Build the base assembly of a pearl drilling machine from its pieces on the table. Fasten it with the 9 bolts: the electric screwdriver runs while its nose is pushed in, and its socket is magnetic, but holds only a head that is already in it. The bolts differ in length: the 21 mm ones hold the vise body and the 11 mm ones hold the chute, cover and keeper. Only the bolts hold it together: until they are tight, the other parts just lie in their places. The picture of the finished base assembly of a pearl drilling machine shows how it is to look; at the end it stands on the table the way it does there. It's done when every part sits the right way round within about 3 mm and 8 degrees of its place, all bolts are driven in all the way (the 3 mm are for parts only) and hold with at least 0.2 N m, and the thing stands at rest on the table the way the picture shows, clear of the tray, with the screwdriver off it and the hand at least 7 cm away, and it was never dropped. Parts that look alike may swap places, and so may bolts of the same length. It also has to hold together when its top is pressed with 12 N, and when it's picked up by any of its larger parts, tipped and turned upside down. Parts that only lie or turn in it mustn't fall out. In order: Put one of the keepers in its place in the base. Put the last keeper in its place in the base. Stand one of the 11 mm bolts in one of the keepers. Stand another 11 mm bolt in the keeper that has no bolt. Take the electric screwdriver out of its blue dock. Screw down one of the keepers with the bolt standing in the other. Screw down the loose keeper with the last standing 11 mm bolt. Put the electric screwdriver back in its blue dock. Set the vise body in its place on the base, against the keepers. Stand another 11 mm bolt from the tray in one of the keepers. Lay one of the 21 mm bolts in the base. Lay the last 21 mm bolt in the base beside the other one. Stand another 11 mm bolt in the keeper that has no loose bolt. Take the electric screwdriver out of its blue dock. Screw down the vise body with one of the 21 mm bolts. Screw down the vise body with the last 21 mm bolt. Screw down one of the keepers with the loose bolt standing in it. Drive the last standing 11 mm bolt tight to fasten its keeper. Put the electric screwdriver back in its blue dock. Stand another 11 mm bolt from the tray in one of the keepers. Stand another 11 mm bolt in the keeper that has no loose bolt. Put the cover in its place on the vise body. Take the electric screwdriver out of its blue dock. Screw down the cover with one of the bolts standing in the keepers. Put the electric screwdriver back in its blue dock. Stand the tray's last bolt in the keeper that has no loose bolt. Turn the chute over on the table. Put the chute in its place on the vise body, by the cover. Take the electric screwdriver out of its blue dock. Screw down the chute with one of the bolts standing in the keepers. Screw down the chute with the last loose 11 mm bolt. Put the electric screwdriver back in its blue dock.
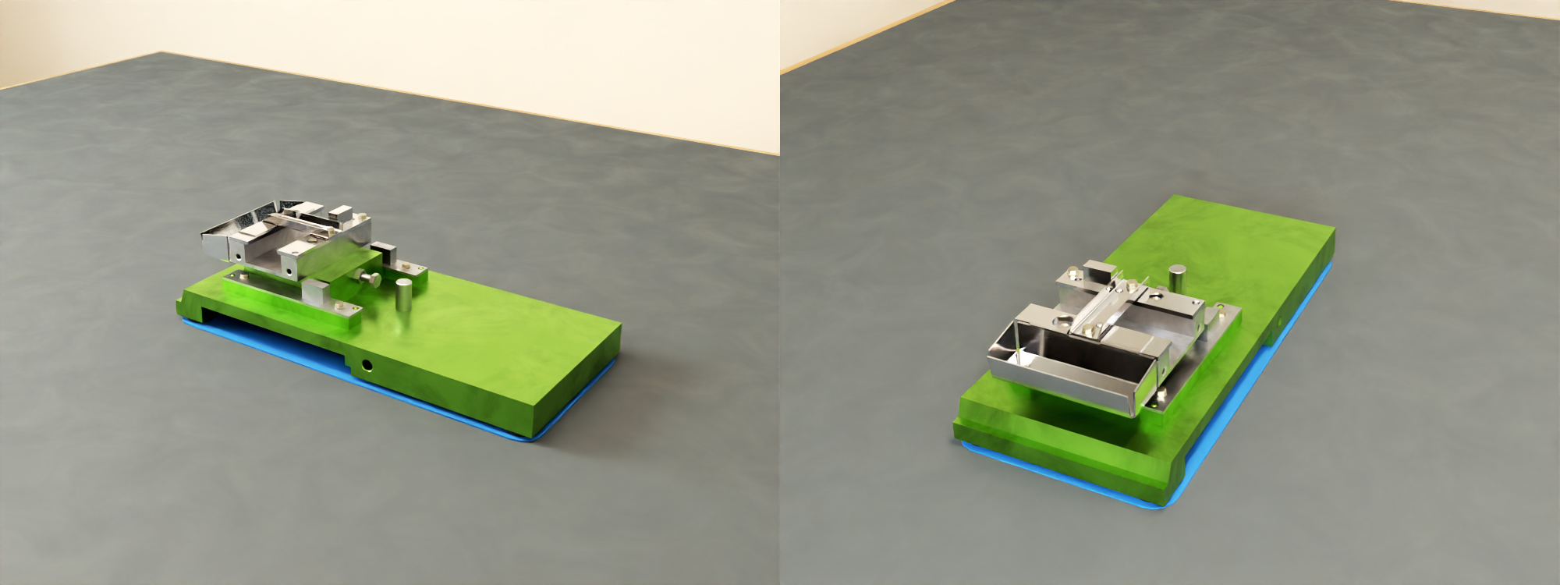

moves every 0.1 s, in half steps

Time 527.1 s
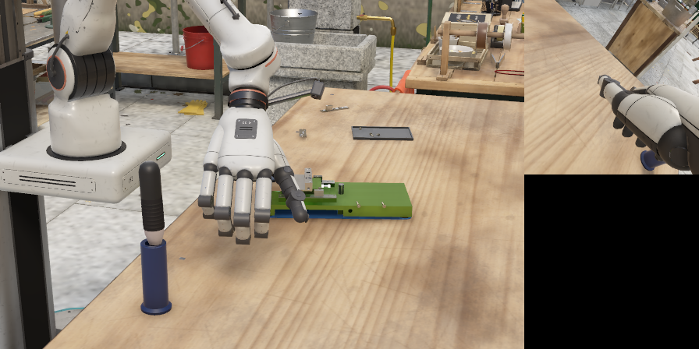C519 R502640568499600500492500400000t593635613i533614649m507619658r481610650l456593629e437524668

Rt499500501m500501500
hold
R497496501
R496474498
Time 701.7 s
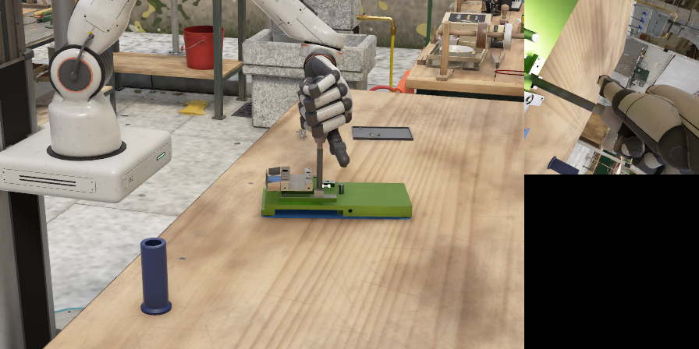C519 R517619630432531433571503430000t593635613i531549592m508549578r483549573l460554583e455527697

R498494521479500504500
R498498506490502502500
hold
R495500496i500501496l500500498
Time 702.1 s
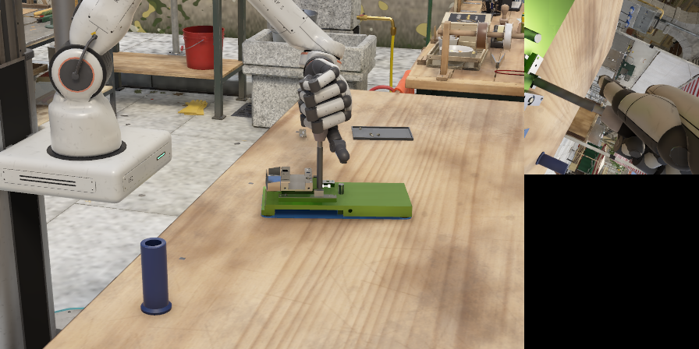C519 R517617633432525431571497429000t593635613i531549591m508549578r483549573l460554583e458529699

hold
hold
hold
hold
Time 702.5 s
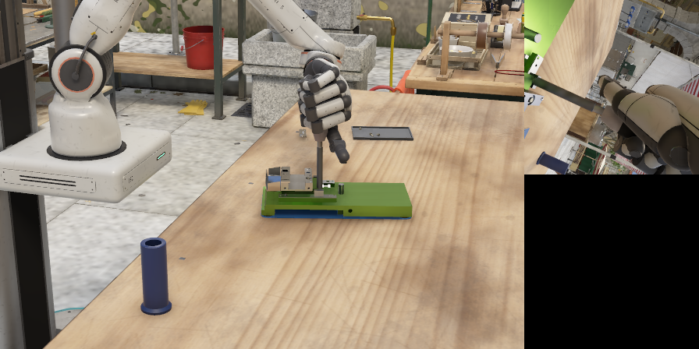C519 R517617633432525431571497429000t593635613i531549591m508549578r483549573l460554582e458529699

hold
hold
hold
hold
hold
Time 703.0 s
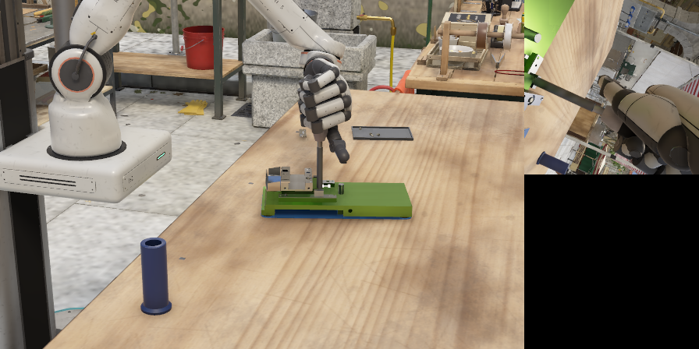C519 R517617633432525431571497429000t593635613i531549591m508549578r483549573l460554582e458529699

R496502498
R496504498
hold
hold
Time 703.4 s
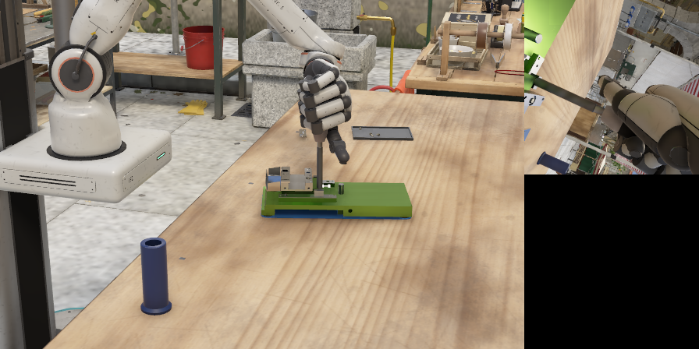C519 R517618633432525431571497429000t593635613i531549591m508549578r483549573l460554582e458529699

R496504498
hold
hold
hold
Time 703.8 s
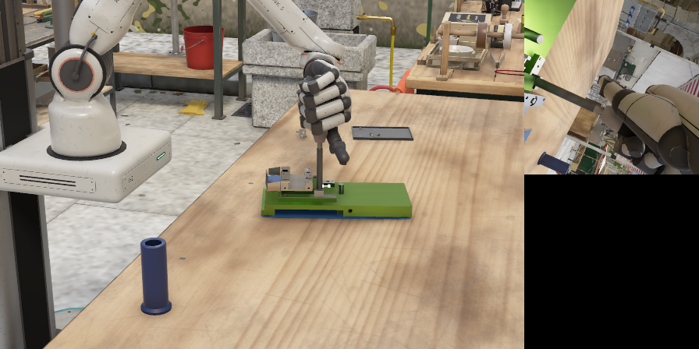C519 R517618633432525431571497429000t593635613i531549591m508549578r483549573l460554582e458529699

hold
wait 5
R496492498
R496480498
R497470497
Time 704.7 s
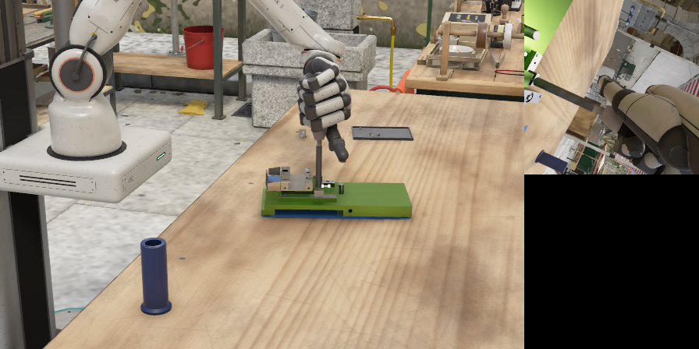C519 R516616633432524431571498429000t593635613i531549591m508549578r483549573l460554582e457528699

R502468494
R502476494
hold
hold
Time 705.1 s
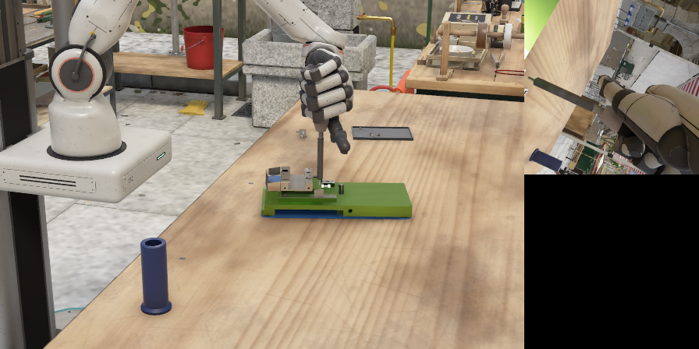C519 R517612632431523431570498429000t593635613i531549591m508549578r483549573l460554582e456527699

hold
hold
hold
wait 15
R499496497503500499500
